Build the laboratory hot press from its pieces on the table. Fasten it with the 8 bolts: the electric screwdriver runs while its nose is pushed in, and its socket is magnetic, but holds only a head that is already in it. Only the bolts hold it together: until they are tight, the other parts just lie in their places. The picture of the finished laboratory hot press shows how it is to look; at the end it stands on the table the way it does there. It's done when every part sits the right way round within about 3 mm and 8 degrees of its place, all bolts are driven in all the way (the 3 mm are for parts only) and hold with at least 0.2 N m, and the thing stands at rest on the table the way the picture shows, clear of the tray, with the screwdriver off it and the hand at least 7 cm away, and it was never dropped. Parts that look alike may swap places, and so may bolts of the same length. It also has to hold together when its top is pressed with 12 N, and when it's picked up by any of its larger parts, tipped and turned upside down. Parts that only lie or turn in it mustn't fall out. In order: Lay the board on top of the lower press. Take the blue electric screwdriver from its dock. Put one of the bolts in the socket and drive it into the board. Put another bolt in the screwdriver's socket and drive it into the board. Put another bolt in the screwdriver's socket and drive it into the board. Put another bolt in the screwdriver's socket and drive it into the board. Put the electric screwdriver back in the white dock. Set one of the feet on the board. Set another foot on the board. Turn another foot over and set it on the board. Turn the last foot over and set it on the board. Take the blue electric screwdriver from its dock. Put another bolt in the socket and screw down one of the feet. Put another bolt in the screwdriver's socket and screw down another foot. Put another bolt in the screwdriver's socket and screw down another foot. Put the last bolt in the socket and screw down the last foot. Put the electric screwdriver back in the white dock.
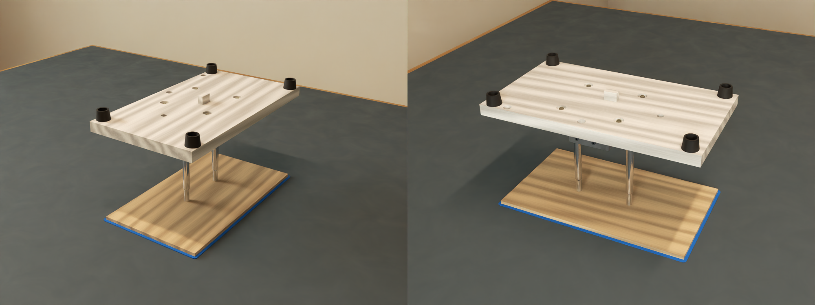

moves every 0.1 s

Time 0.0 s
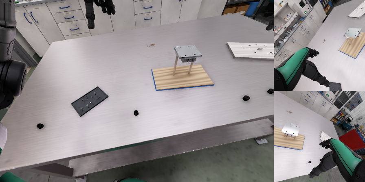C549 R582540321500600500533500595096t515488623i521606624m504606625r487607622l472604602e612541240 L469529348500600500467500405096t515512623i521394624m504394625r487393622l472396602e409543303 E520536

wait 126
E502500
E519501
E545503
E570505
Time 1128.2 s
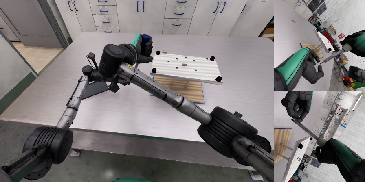C549 R516560350589532533465503593000t535564603i520539566m505537566r491534562l478533559e553573281 L493594347574505433433490426004t518467606i518439608m507457572r490459564l478460557e434589278 E507539

R517459505499488498500l500507490 Lt500501500i500499500
R521454506500486498500 L494499504t499506500i499493500
R522454506500484497500 L485499512501500501500t499508501i499491500
R524457506500483497500 L480496514505500504500t499507502
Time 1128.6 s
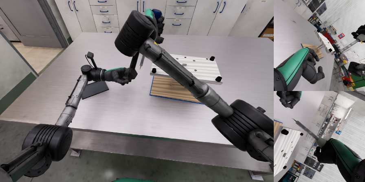C549 R524542354582528550447505584000t535564603i520539566m505537566r491534562l478532559e563569283 L490594350574505433433490426012t517472606i517433608m507457574r490460566l479461560e433587281 E507539

R527462505500482497500 L481493510511499508500t500504500
R533471504501482497500e541496490 L482490503514498511500
R539482502501482497500 L481486498515498512500
R544491500501482497500r499508494 L480484494515498512500
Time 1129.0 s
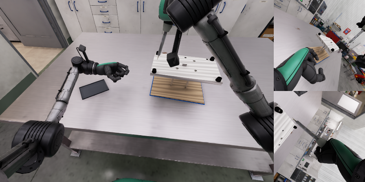C549 R537530356567524570427508567000t535564603i520539566m505537566r491534562l478532559e579567279 L482591352573528437436494423017t517476607i517430608m507457574r490460566l479461560e427585281 E507539

R546496499502481497500 L479483491515499511500
R546497498502481497500 L480481489515499511500
R545498497502481497500 L481481488514498511500
R545500496502482497500i500507490 L481482488514498511500
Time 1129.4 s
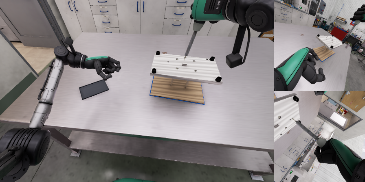C549 R553528356549519585413510548000t535564603i521539566m505537566r491534562l478532559e600569263 L474586349568550447438500421017t517476606i517430608m507457574r490460566l479461560e418587276 E507539

R546502495502482497500 L481482488515499510500
R545508494502481498500e534491450 L482482488515499510500
R543514494502481498500 L482482488515499511500
R537518494502483498500 L482483488515498511500
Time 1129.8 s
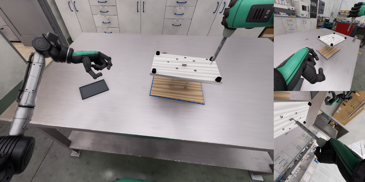C549 R573531354521513597403514520000t535564603i520539566m505537566r491534562l478532559e615566242 L465578344558573464440509420017t517476607i517430608m507457574r490460566l479461560e409586271 E507539

R529521495502486499500 L482483487515498510500
R518521497502490500500 L482484487515499510500
R509520500501493500500i500508491l501508490 L482484487515499510500
R503517501 L482484487515498510500
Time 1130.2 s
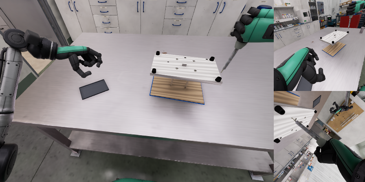C549 R580539352505509599401515504000t535564603i520539566m505537566r491534562l478532559e616568233 L457572340547587484440518422017t517476606i517430608m507457574r490460566l479461560e402585264 E507539

R500514500 L482484487515498510500
R499509499 L482484487515499510500
L482484487516499510500
L483485488515498509500
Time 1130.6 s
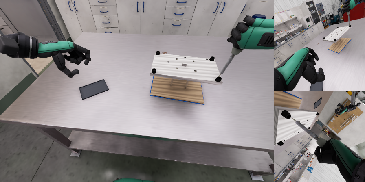C549 R580543352505509599401515504000t535564603i520539566m505537566r491534562l478532559e615570232 L449565335534594507439527425017t517476606i517430608m507457574r490460566l479461560e396584257 E507539

L485486490513498508500
R500500500499500499500 L488489491511499507500
L490492493509499505500
R500499499499500500500 L494495495505500503500
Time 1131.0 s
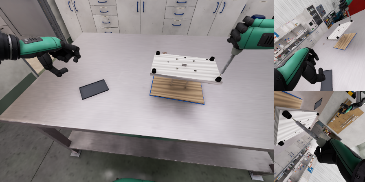C549 R580543352505509599401515503000t535564603i520539566m505537566r491534562l478532559e615570232 L443561332524594524438534429017t517476607i517430608m507457574r490460566l479461560e395584252 E507539

R500499499 L498497498502500501500
L499499499
hold
R500499500 L500500500
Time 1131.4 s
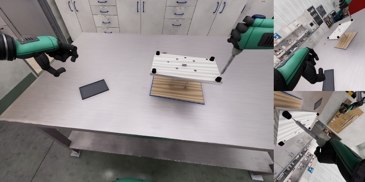C549 R580543352505510599401515503000t535564603i520539566m505537566r491534562l478532559e615570232 L442560332523594526438534430017t517476607i517430608m507457574r490460566l479461560e394585251 E507539

hold
Rr499509495
hold
Rm500509495
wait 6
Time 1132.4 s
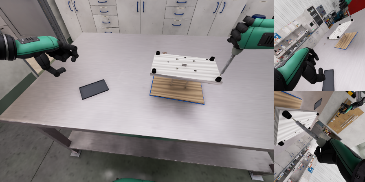C549 R581543352505510599401515503000t535564603i520539566m506537566r491534562l478532559e615570232 L442560332523594525438534430017t517476607i517430608m507457574r490460566l479461560e394584251 E507539

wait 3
Rr498508494
hold
hold
Rl500507490
hold
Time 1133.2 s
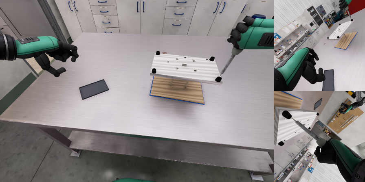C549 R581543352505510599401515503000t535564603i520539566m506537566r490534562l478532559e615570232 L442560332523594525438534430017t517476606i517430608m507457574r490460566l479461560e394584251 E507539

hold
hold
Ri499508490
Rr499509495
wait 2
Ri500508490
Rl501508490
hold
Ri501508490
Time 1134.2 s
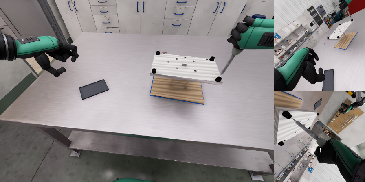C549 R581543352505510599401515503000t535564603i520539566m506537566r490534562l478532559e615570232 L442560332523594525438534430017t517476607i517430608m507457574r490460566l479461560e394584251 E507539

hold
hold
hold
Rm499508495
Rr499508494
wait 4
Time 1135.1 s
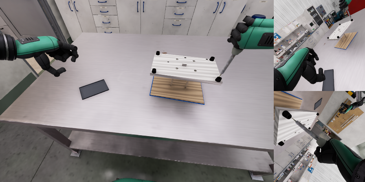C549 R581543352505510599401515503000t535564603i520539566m505537566r491534562l478532559e615570232 L442560332523594525438534430017t517476607i517430608m507457574r490460566l479461560e394584251 E507539

hold
R501501499
R502502499
R502504499
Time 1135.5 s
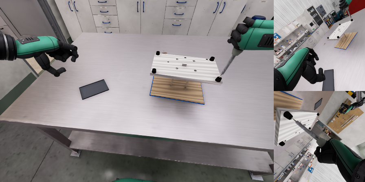C549 R581544352505510599401515503000t535564603i520539566m505537566r491534562l478532559e615570232 L442560332523594525438534430017t517476606i517430608m507457574r490460566l479461560e394584251 E507539

R502504499
R501504500
R500504500r499509495
R500504500m500509495
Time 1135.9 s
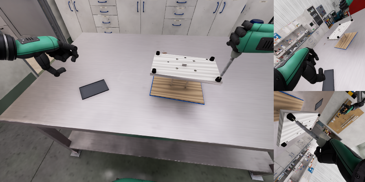C549 R581546352505510599401515503000t535564603i520539566m505537566r491534562l478532559e615571231 L442560332523594525438534430017t517476607i517430608m507457574r490460566l479461560e394584251 E507539

hold
R500501499
hold
hold
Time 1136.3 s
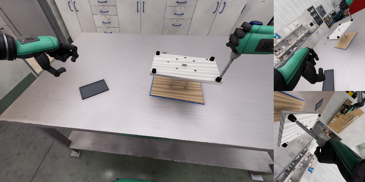C549 R581547352505510599401515503000t535564603i520539566m505537566r491534562l478532559e614572231 L442560332523594525438534430017t517476607i517430608m507457574r490460566l479461560e394584251 E507539

R500500500i500508491
hold
hold
R500500499l500507490
hold
